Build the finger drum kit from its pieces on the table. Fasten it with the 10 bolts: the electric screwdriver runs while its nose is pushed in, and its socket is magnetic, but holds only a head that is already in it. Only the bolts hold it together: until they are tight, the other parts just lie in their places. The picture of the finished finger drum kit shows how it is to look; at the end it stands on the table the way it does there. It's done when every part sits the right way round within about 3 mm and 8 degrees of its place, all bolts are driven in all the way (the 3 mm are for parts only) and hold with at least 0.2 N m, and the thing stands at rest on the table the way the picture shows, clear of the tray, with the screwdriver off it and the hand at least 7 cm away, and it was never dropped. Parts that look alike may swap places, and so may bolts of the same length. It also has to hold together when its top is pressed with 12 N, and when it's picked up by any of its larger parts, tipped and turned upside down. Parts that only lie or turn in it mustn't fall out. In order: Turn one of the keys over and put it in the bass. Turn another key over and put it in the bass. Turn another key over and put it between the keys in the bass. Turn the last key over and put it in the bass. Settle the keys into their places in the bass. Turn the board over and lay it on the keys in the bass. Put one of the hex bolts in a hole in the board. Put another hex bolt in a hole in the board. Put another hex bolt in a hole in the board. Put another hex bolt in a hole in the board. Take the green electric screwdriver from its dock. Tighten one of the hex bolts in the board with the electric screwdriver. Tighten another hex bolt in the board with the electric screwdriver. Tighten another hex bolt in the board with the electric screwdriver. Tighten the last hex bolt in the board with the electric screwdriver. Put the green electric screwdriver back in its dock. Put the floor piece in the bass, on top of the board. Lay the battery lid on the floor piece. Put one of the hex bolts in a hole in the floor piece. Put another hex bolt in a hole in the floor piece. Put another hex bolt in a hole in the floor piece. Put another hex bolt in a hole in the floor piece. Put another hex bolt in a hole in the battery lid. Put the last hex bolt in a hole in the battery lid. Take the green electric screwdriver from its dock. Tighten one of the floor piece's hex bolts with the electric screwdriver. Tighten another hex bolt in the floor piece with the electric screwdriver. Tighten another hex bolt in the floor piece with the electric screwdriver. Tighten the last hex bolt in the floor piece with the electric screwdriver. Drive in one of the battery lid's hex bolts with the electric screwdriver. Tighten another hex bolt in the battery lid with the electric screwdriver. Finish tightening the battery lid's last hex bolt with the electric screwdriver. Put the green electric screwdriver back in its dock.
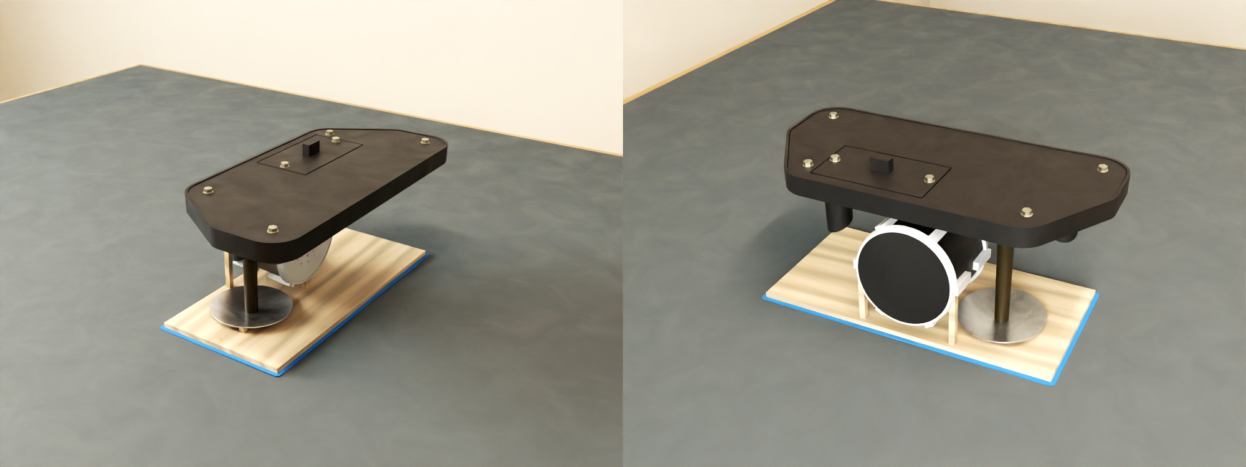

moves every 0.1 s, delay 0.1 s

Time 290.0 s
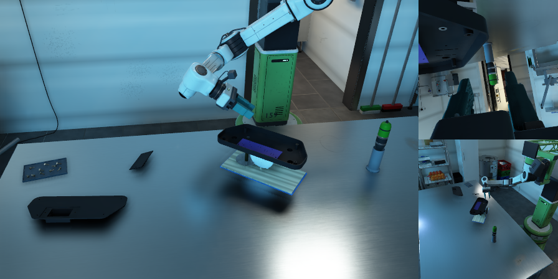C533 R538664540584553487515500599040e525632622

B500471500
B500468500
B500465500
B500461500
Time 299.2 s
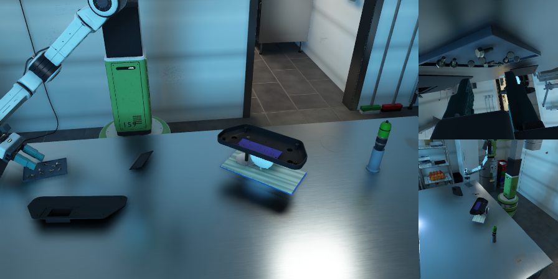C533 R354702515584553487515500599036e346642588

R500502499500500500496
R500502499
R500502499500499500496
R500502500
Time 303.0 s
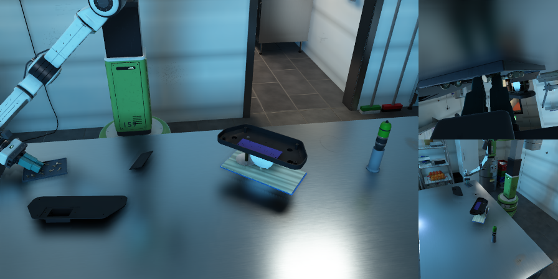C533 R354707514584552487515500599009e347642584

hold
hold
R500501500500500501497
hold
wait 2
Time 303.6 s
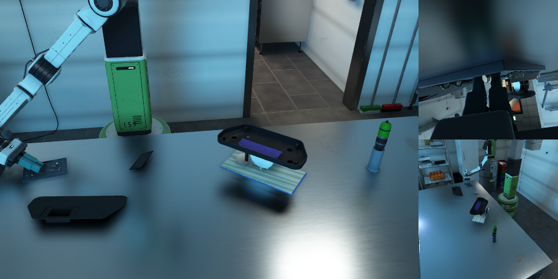C533 R354707514584553487515500599008e347642584

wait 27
R500498500
R500492501
R504485499
R510482495500500501500
R521483489500500503500
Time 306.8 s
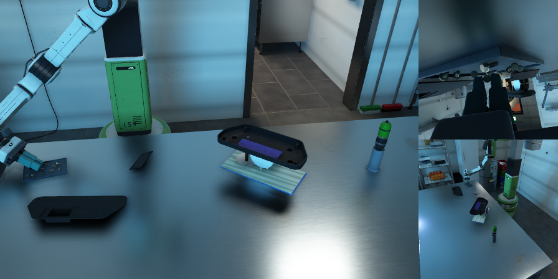C533 R355703514584553487515500599008e347642587

R532485483499499505500
R541485478498499506500
R544485477498499507500
R545485477498500507500
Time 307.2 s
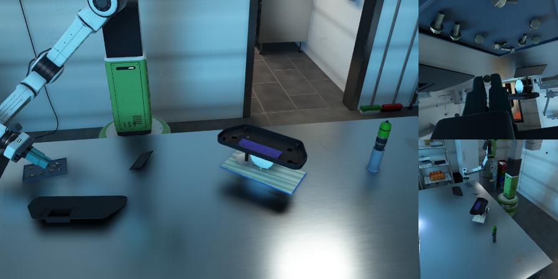C533 R372696505578561487513503599008e349644590

R546486476498500508500
R547486477498499508500
R547486478498498509500e503502484
R546486479498499509500
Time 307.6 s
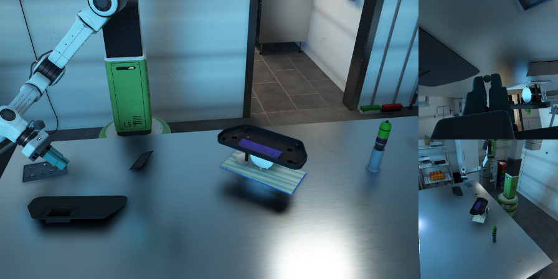C533 R389691497572569487511507599008e350645586

R547486479497499510500
R546485480497498510500
R547485481498498510500
R547485482498498511500
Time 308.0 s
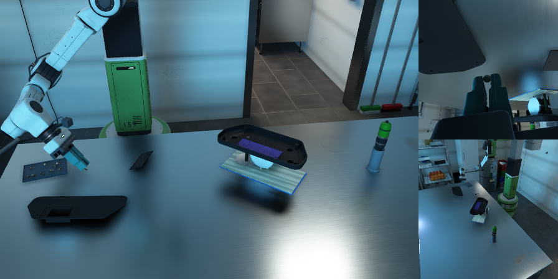C533 R411684487560579486507512599008e349642573

R547485483498498511500e505489455
R548485484498498512500
R549486486498498512500
R549487488498497513500
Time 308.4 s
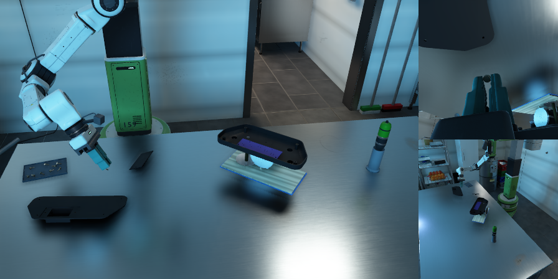C533 R429679481547587486502515599008e353636551

R550488491499497513500e527482445
R551488493499497513500
R551488494499497513500
R550488496499497513500
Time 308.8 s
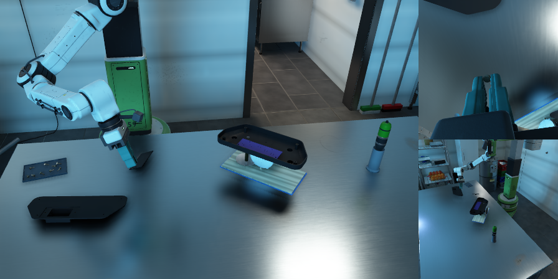C533 R451674477530594486495516599008e367627528

R551489498499497513500
R551490501499496514500e558478459
R551490504500496514500
R551490507500497514500
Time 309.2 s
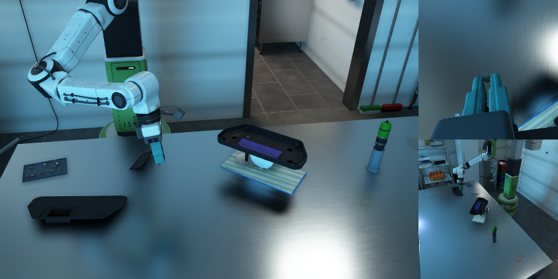C533 R472669477511598487486515598008e391617510

R550491508500497513500
R550492510501496513500
R549492512501496513500
R550493515501497512500e571485500
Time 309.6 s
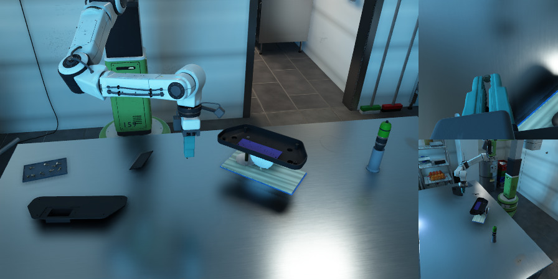C533 R493666480492599488479510597008e420608503

R549493517501497511500
R547493517501497511500
R545492516501497510500
R540494515501498508500
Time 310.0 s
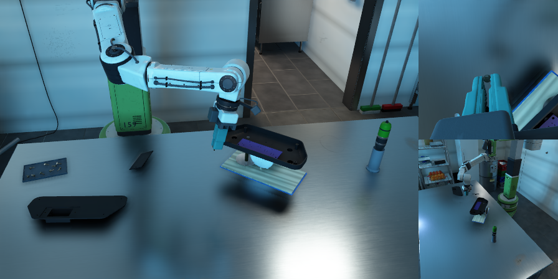C533 R516663488474596490473503596008e450601508

R533495512501498506500
R525497509501499504500
R517499506500499502500
R509501504500499501500
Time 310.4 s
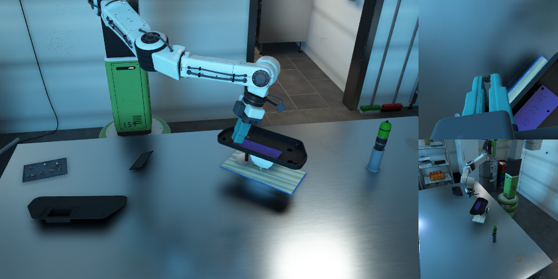C533 R527661492468594491471500596008e466597515

hold
hold
hold
hold
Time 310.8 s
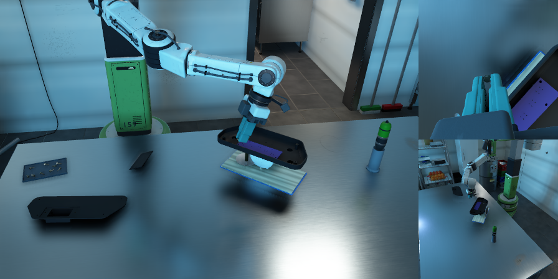C533 R528662493467594490471500596008e467597516

hold
B500502500
B500511500
B500523500
B501533500
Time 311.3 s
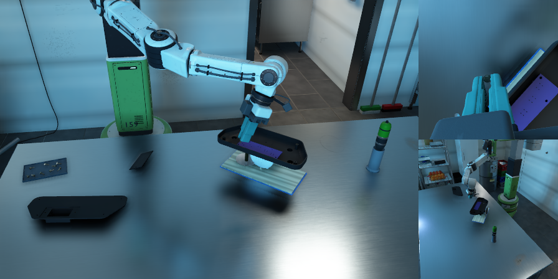C533 R533662493468594490471500596008e472597517

B501540500
B500544500
B500543500
B501538500
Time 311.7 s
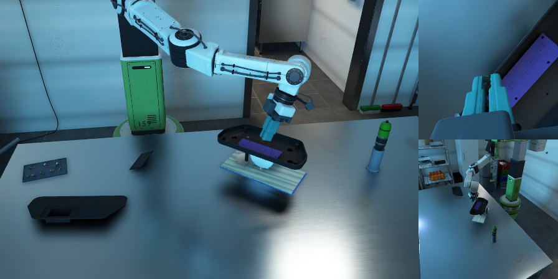C533 R552662496467594490470500596008e490597519

B501530500
B500519500
hold
hold
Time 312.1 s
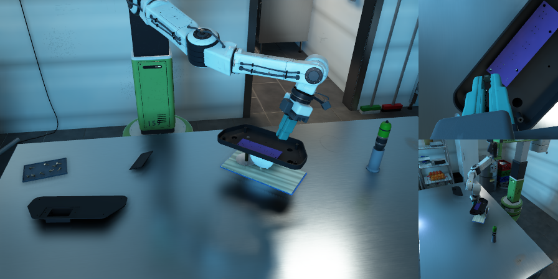C533 R560662497467594490471500596008e499597520

hold
hold
hold
hold
hold
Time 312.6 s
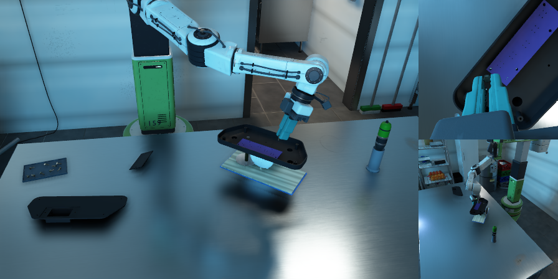C533 R560662497467594490471500596008e499597520

hold
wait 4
R500503500
R500509501
R500515501
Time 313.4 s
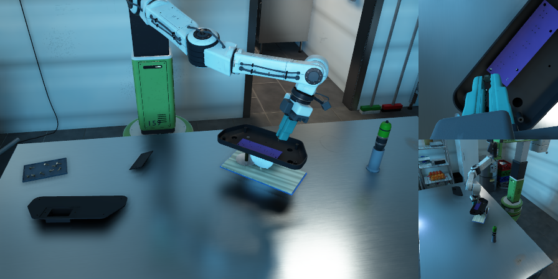C533 R560665497467594490471500596008e499598520

R501519501
R500518501
R499514501
R500508500
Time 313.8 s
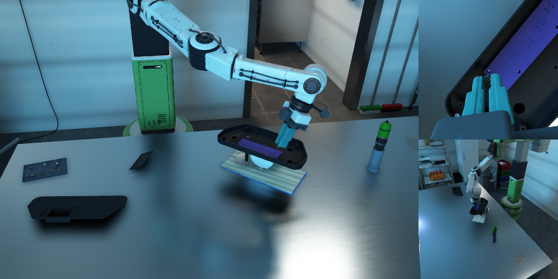C533 R560671497467594490471500596008e500601522

hold
R500500500
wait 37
R500500500
R499504500
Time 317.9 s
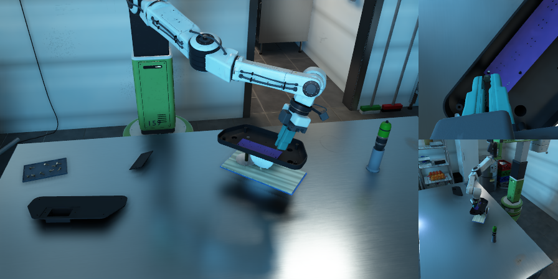C533 R560672497467594490471500596008e500602522

R498509500
R498512499
R499512500
R500510501
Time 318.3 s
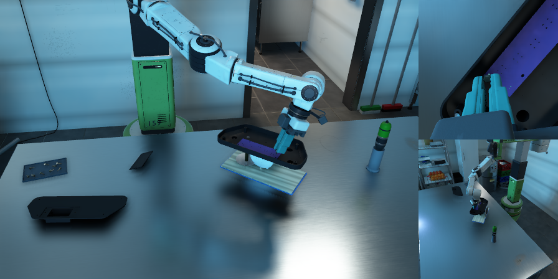C533 R559676497467594490471500596008e500604523

R500507500
R500503500
hold
hold
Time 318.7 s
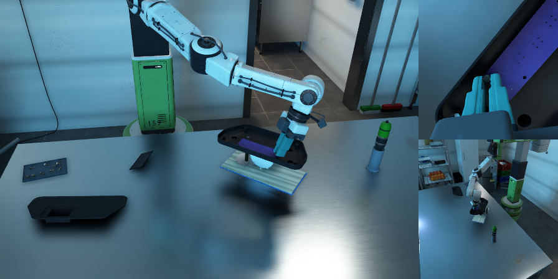C533 R559678497467594490471500596008e501605524

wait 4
R500500500
R500501500
R500502500
R500502500
R500502500
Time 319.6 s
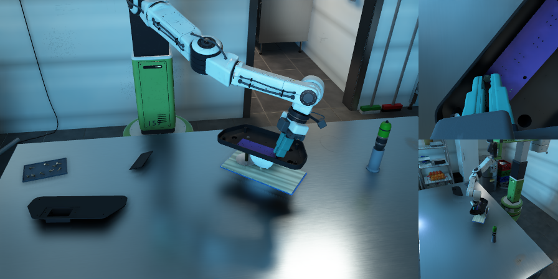C533 R559679497467594490471500596008e501605524

hold
hold
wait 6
R500501500
hold
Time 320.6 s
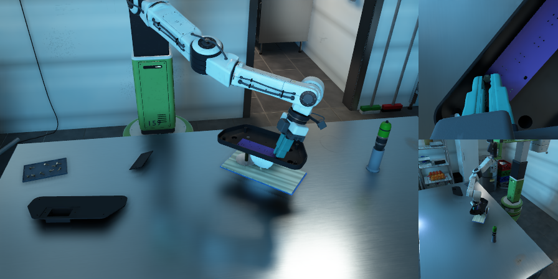C533 R560680497467594490471500596008e501605524

hold
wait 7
R500500501499500500507
hold
R499500500500500500500
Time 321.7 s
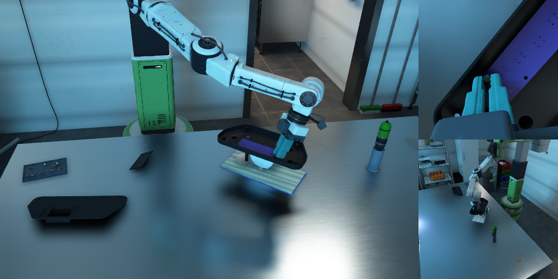C533 R560680497467594489470500596008e501605524

hold
R500499500
hold
hold
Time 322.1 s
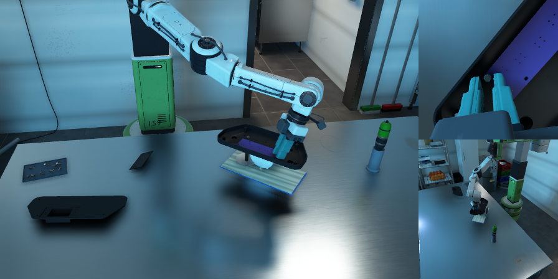C533 R559680497467594490471500596015e501605524

hold
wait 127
R500498500
R499492500
R496486501500500500504
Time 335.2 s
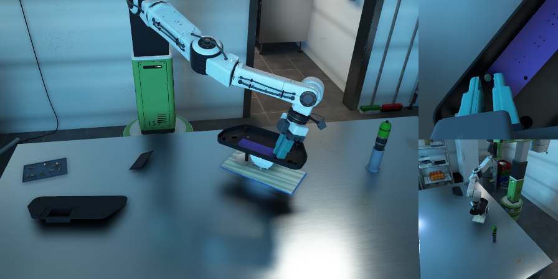C533 R560679497467594490471500596015e501605524

R487483501500501499500
R476484502499502499500
R463487503498504498500
R454491505498505497503
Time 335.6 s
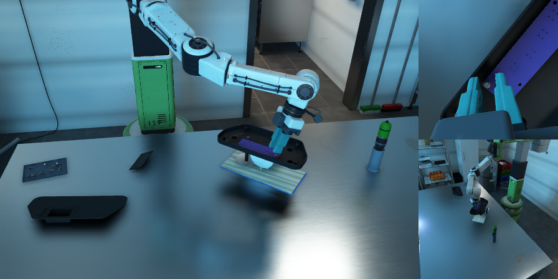C533 R552673497469594489472502596019e487604515

R448493505498506497500e441499476
R446494505499506497503e442489479
R445494505499507497500e441487483
R444496505498508497503e441487487
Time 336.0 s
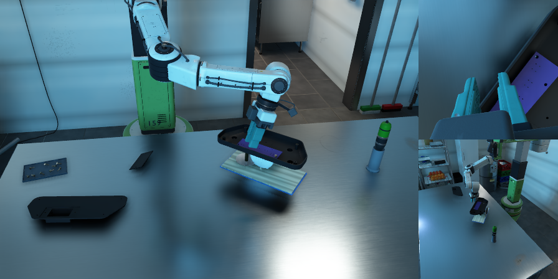C533 R528669500474596489482507598025e462602506

R444499506498508497500
R445501506498508496503
R445503505499508496500
R445505505499508496503
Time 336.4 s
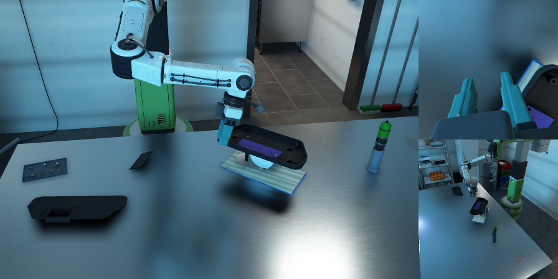C533 R505669502478597488494511599031e436600505

R444506506498508496500
R445505506498509495503
R445505505498509495500
R445506505498509495504e439503530
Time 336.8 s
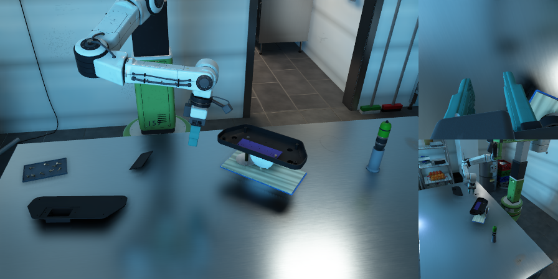C533 R481672504484598487507514599037e409601512

R445507505499509495500
R446507505499509495503
R446506504499508496500
R447506505499508496500e450499548
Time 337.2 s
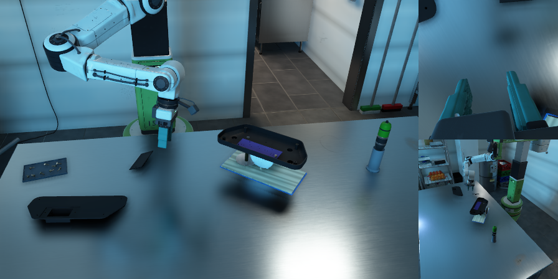C533 R461675506489599487519515597044e385601529

R447507505499509495500
R446508506499509495500
R446508506499509495500
R447508506499509495500
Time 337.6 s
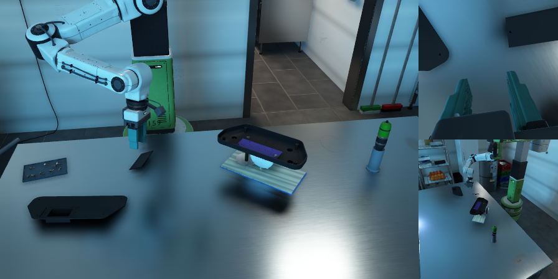C533 R438678508494599487532515594044e366600552

R446509506499509495500
R446511506499509495500e480498556
R446511506500509495500
R446510505500508495500
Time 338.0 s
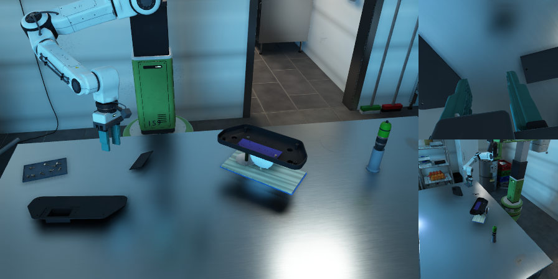C533 R413683511501599486547512587044e357598575

R446509504500508495500
R446510505500508495500e496503539
R446511505500508496500
R446512505500508496500
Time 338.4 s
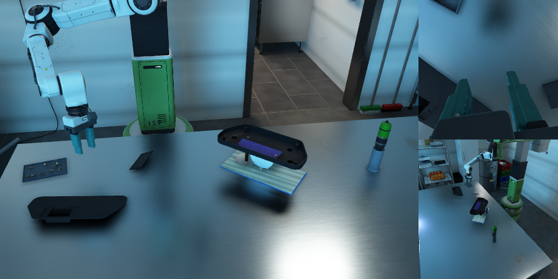C533 R392686512505599486556509582044e355598591

R446513505500507496500
R447513505500507496500
R447512505500507496500
R448511504500506496500e504514509
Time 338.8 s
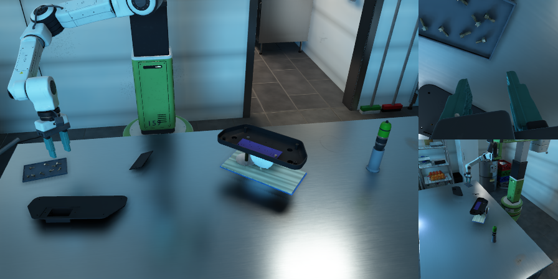C533 R370692514510598485565505576044e356601599

R450510505500505497500
R457511505500505498500
R465513503500504498500
R476516502500503499500
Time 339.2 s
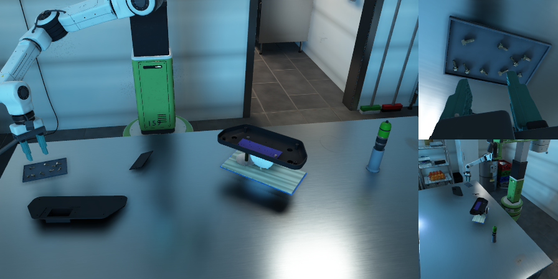C533 R350697516514598485571501570044e358607599

R487515501
R495511501
R498506500
hold
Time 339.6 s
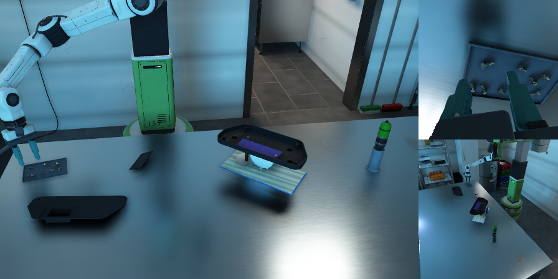C533 R345702517514598485572501569044e359610597

hold
hold
hold
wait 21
R500500500501500500495
